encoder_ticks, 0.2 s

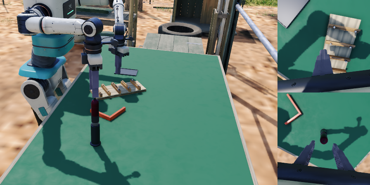R joints 122 70 -119 59 -82 96 -37, 446 -613 1026, 1 0 -100, 40 -92 0, 58. L joints 96 2 -112 83 99 -69 -50, 438 -36 855, -1 -1 -100, 80 -60 0, 0. Torso joints 368. Base. Camera 729 -1654 1598, -9 88 -47, 99 13 6
3434,2844,694,2721,1120,3142,1629,58,3139,2076,773,2990,3180,1262,1483,0,368,0,0,2048

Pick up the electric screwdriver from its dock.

3434,2844,694,2722,1120,3141,1629,58,3134,2077,780,2995,3166,1254,1384,0,368,0,0,2048
